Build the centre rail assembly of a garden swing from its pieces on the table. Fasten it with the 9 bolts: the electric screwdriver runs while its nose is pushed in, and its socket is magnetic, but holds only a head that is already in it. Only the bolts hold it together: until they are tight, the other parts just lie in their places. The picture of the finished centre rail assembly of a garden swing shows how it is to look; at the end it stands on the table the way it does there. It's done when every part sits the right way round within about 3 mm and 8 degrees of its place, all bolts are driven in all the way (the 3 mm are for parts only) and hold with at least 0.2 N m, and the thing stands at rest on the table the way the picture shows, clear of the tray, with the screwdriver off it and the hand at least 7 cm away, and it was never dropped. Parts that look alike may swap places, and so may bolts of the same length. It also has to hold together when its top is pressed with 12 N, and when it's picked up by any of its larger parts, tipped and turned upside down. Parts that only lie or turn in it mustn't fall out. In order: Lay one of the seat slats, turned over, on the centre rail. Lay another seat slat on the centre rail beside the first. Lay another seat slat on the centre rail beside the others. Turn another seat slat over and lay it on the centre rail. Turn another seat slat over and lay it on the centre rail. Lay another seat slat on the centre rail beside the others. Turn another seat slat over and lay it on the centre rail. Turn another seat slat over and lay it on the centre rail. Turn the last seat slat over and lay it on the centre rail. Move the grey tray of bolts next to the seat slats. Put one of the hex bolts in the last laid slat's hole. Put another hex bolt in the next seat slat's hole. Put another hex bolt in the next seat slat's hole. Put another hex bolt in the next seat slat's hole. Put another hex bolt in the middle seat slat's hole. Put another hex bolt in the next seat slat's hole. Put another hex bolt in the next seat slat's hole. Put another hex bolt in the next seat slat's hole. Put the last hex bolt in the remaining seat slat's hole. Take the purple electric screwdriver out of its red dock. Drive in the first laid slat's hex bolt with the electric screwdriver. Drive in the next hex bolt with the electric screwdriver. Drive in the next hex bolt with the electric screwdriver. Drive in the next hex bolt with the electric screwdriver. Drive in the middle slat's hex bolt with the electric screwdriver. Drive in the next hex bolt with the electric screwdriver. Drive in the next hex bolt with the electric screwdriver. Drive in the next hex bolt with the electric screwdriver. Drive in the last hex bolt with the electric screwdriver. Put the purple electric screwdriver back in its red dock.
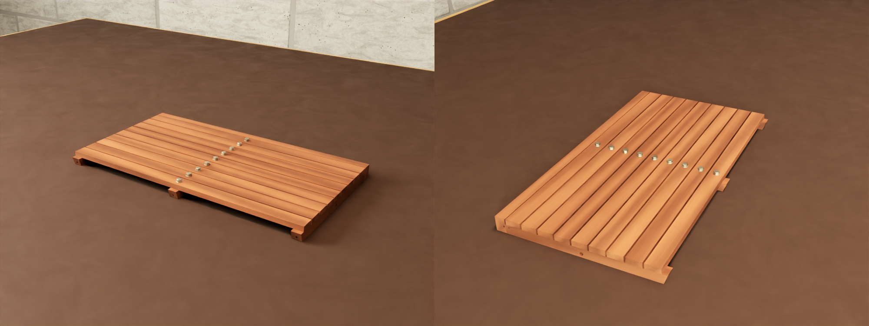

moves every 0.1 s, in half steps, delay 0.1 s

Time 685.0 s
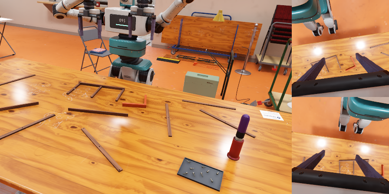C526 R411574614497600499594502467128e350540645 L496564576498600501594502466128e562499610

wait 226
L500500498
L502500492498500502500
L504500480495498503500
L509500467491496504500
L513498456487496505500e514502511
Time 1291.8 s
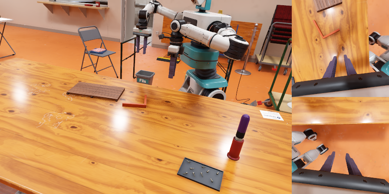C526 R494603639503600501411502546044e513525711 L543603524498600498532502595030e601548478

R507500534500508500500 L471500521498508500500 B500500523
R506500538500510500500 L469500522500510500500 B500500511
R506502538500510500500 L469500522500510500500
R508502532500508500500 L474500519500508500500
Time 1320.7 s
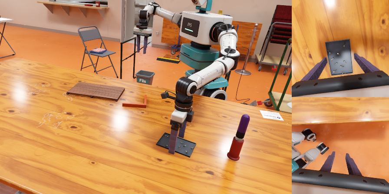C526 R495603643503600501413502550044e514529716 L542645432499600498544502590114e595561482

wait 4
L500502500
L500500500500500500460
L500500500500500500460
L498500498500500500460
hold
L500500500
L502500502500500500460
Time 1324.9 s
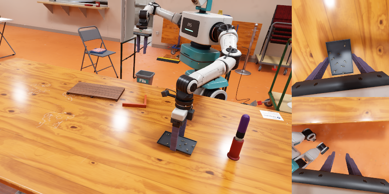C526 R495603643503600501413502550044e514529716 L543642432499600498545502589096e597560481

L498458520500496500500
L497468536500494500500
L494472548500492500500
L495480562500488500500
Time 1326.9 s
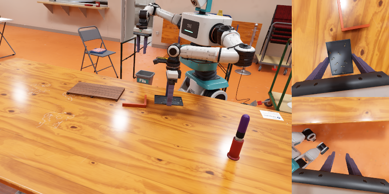C526 R495603643503600501413502550044e514530716 L537628503500600498501502600096e608555479

L498494549500492500500
L497494534
L497494522500496500500
hold
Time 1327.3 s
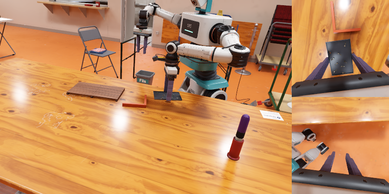C526 R495603643503600501413502550044e514530716 L537627514500600498495502600096e604557479

hold
hold
hold
hold
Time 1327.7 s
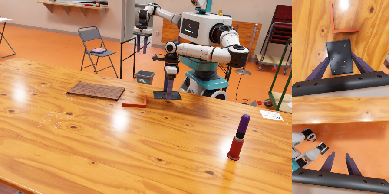C526 R495603643503600501413502550044e514530716 L536627515500600498494502600096e603557479

hold
B500500499
R501500504 L497494504500502500500 B500500493
R505500515500504500500 L487494512500504500500 B500500481
R508500528500508500500 L476494519500508500500 B500500468
R511500537500510500500 L468492526500510500500 B500500457
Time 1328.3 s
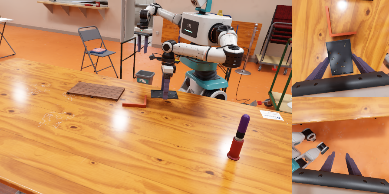C526 R497603650503600501416502555044e517530719 L531628519500600498500502600096e598557480

R513500537500510500500 L468492528500508502500 B500500448
R513500533500508500500 L472494529500508502500 B500500440
R514500530500508500500 L476494528500508500500 B500500433
R516500524500508500500 L483494525500508500500 B500500428
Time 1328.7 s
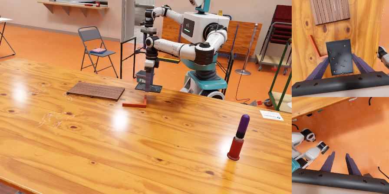C526 R508603675503600500432502573044e541533738 L509627540499600498524502597096e568559486

R514500519 L488494520500506502500 B500500425
R510500512500502500500 L493494513 B500500425
B500500428
R498498498 L500492498 B500500432
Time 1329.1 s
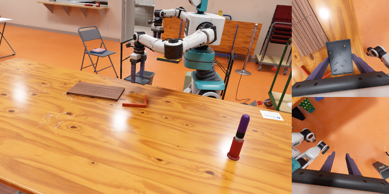C526 R527603699502600499453502588044e576536751 L493627569498600498549502587096e536560502

R495498493 L504494491500498500500 B500500438
R490500490500496500500 L508494483500496500500 B500500446
R482500486500494500500 L509494475500494500500 B500500455
R477500483500492500500 L508494469500494500500 B500500466
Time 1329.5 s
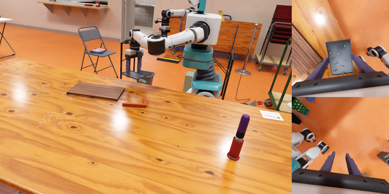C526 R542603710502600498469502595044e601535754 L487627587498600498562503578096e516559516

R473500480500490500500 L510494463500492500500 B500500478
R470498479500490500500 L510494459500490500500 B500500490
R468498477500490500500 L510494459500490500500
R473500480500492500500 L509494465500492500500
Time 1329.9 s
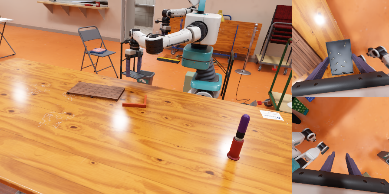C526 R540603710503600498467502594044e603532753 L487627586498600498561503579096e513558517

R484500489 L506494479500494500500
R493500496500498500500 L504494491
hold
R500500500 L500494498
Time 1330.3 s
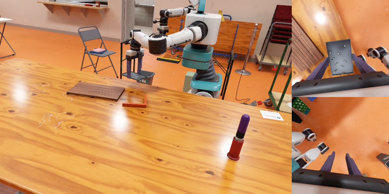C526 R537603707503600499464502593044e597531752 L488627582498600498559502581096e517558512

hold
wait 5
B505500500
B514500500
B524500499
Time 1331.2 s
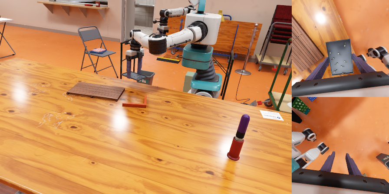C526 R537602707503600499464502593044e596531752 L488627582498600498559503581096e516557512

B534500499
B542500499
B549500499
L500494502 B555500499
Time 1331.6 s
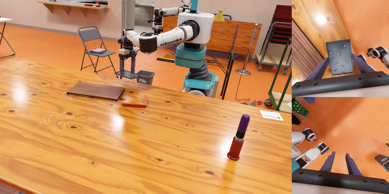C526 R523603712503600499464502593044e583531757 L474627587498600498559503581096e503557517

R502500502 B560500499
L500496502 B564500498
L500496502 B566500498
B566500498
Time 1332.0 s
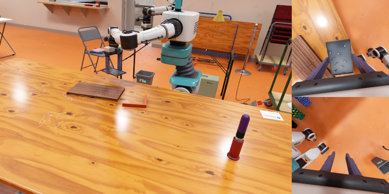C526 R499603722503600499465502594044e559531765 L449627596498600498559503581096e477558526

B565500499
B563500499
B559500499
B554500498
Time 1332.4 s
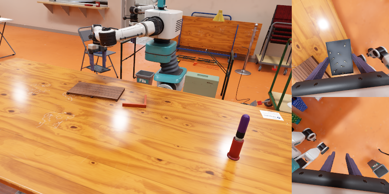C526 R472603732503600498465502594044e532531775 L421627607498600498559502580096e449558537

L502492500 B547500498
B539500499
B531500500
R500500498 L503492496 B522500500
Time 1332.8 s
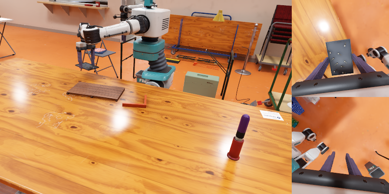C526 R452603740503600498466503594044e513531783 L400627615498600498560502580096e428558545

R500500498 B513500500
B504500503
R497498495500498500500 L506494491500498500500 B500500515
R481498484500494500500 L512494472500494500500 B499500533
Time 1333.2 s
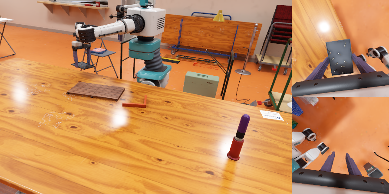C526 R445603741503600498465503594044e506531785 L394627616498600498560502580096e422557546

R465498472500488500500 L514496452500488500500 B500500547
R466500468500488500500 L516496452500488500500 B500500551
R482500480 L514494472500492500500 B501500545
R502500500500500502500 L504492503500500500500 B501499530
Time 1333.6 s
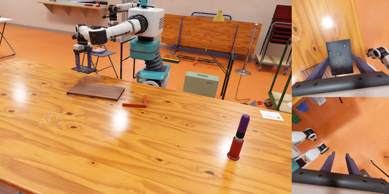C526 R429603726504600499448503585044e481529779 L403627594498600498543502590096e444556530

R518500522500506502500 L486492530500508500500 B500499512
R529500537500510502500 L476492546498512500500
R528500532500510500500 L477492540498510502500
R519500518500508500500 L487494524500506502500
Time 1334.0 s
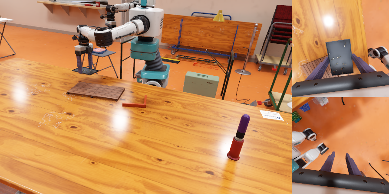C526 R427603725503600499446502584044e478530780 L405627592499600498541502591096e446557529

L494496509
hold
R502500502 L500494502
hold
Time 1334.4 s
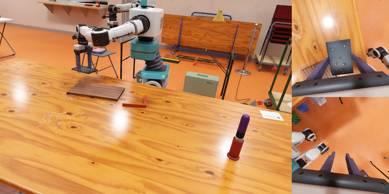C526 R430603727503600499449502586044e481531782 L403627595498600498544503590096e443558532

hold
hold
hold
hold
